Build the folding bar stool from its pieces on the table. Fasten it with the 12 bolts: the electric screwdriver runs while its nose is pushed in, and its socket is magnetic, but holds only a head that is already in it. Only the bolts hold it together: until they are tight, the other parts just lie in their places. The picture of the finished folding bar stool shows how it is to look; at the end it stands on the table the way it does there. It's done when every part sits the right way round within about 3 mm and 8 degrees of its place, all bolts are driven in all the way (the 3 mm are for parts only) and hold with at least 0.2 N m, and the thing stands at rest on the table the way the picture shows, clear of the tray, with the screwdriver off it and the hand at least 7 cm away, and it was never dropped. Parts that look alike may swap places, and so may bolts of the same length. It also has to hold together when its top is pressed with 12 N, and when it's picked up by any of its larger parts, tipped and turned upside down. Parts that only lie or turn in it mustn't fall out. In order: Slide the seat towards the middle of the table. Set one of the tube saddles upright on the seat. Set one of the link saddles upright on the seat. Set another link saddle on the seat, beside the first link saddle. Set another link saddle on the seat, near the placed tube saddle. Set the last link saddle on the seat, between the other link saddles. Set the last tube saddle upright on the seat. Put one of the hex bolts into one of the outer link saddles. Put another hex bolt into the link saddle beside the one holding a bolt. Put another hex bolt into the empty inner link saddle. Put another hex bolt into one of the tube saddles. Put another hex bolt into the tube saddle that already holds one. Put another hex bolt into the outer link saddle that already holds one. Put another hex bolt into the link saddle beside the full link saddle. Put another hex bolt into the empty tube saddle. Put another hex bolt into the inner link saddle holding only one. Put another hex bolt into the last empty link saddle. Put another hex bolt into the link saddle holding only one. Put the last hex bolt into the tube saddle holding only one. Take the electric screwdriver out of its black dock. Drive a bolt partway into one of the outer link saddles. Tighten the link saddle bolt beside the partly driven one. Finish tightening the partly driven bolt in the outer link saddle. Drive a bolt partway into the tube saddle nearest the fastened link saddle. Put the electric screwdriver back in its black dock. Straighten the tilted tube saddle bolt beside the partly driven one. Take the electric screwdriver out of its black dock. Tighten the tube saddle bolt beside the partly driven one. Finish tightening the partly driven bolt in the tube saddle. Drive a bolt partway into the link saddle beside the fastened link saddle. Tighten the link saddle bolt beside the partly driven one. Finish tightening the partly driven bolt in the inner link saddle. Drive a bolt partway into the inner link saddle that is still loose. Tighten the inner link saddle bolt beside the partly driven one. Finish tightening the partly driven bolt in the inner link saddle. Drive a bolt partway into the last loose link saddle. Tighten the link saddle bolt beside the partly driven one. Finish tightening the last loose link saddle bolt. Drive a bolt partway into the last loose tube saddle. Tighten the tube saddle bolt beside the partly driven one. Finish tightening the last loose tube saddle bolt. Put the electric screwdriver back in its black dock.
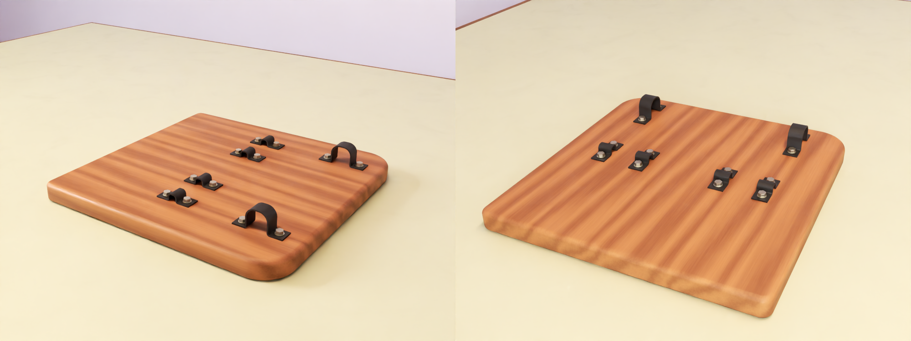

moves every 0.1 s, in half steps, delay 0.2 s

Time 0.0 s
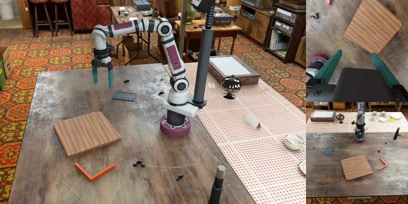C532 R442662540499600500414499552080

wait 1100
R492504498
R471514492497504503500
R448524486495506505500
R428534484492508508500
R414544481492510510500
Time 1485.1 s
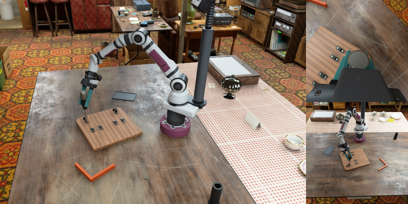C532 R410703556474586457415500552032

hold
hold
hold
hold
hold
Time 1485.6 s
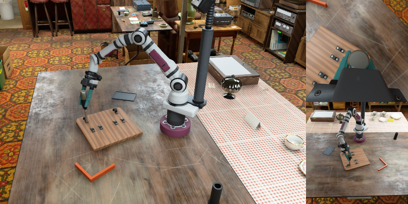C532 R410703556474586457415500552032

hold
hold
hold
hold
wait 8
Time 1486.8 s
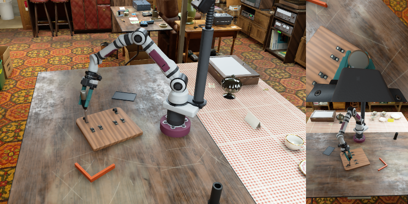C532 R410703556474586457415500552032

hold
hold
hold
hold
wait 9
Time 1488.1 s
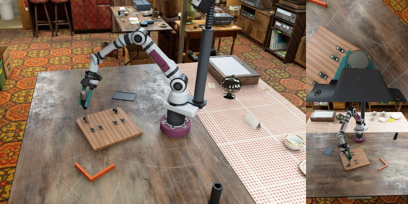C532 R410703556474586457415500552032

hold
hold
hold
hold
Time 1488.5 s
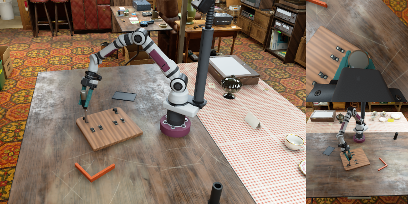C532 R410703556474586457415500552032

hold
hold
hold
hold
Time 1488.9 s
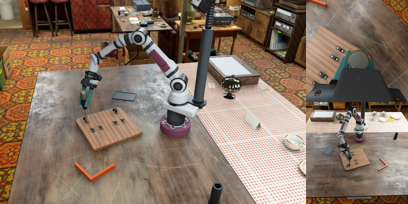C532 R410703556474586457415500552032

hold
hold
hold
hold
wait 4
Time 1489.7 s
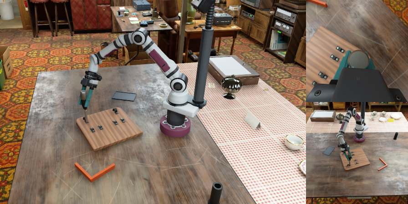C532 R410703556474586457415500552032

hold
hold
hold
hold
hold
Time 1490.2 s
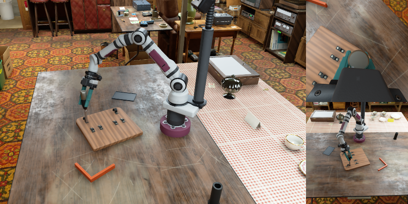C532 R410703556474586457415500552032

hold
hold
hold
hold
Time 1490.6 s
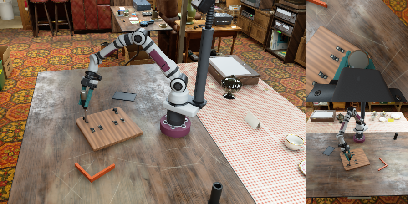C532 R410703556474586457415500552032

hold
R500500500
R500490500
R500478500
